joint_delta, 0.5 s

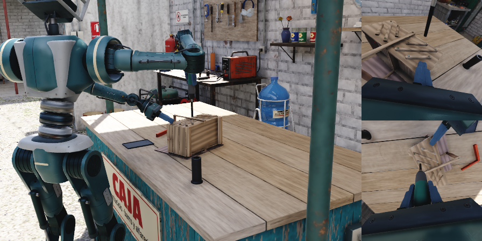R joints 78 73 -63 104 -98 102 -117, 442 -415 353, 13 -10 -99, 58 81 0, 32. L joints 65 -12 -101 61 -92 12 -19, 421 -312 169, 12 -87 -47, -99 -13 -1, 0. Torso joints 474. Base. Camera -1197 -972 599, 91 34 -24, 35 -94 -3

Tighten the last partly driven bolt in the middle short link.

R527412465403467492487468 L501500498500497500504500 B500500500
